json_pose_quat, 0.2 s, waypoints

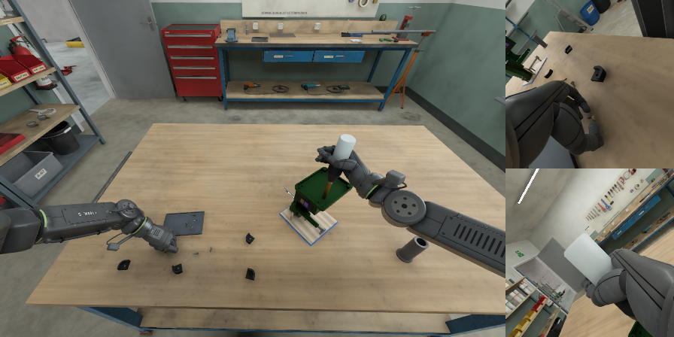R 520 -170 352, 34 94 1, 94 -34 8, 0, tips 14 44 98, 17 47 105, 4 36 100, -11 41 103, -24 56 92. L 428 293 -2, 0 0 -100, 18 98 0, 10, tips 15 -23 90, 15 -56 91, 5 -36 62, -8 -34 55, -18 -33 50. Base. Camera 135 1 671, 72 0 -69, 0 -100 0
{"right": {"position": [0.520, -0.170, 0.352], "rotation": [0.386, -0.559, -0.428, -0.597], "gripper": 0.000, "thumb": [0.014, 0.044, 0.098], "index": [0.017, 0.047, 0.105], "middle": [0.004, 0.036, 0.100], "ring": [-0.011, 0.041, 0.103], "little": [-0.024, 0.056, 0.092]}, "left": {"position": [0.428, 0.293, -0.002], "rotation": [0.001, 0.092, 0.996, 0.001], "gripper": 0.010, "thumb": [0.015, -0.023, 0.090], "index": [0.015, -0.056, 0.091], "middle": [0.005, -0.036, 0.062], "ring": [-0.008, -0.034, 0.055], "little": [-0.018, -0.033, 0.050]}, "base": [0.000, 0.000, 0.000]}

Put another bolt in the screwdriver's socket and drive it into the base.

{"right": {"position": [0.520, -0.169, 0.351], "rotation": [0.388, -0.558, -0.425, -0.598], "thumb": [0.023, 0.072, 0.075], "index": [0.016, 0.018, 0.088], "ring": [-0.010, 0.039, 0.102], "little": [-0.024, 0.055, 0.092]}, "left": {"position": [0.428, 0.293, -0.004], "thumb": [0.015, -0.025, 0.090], "index": [0.015, -0.054, 0.091], "little": [-0.018, -0.033, 0.049]}}
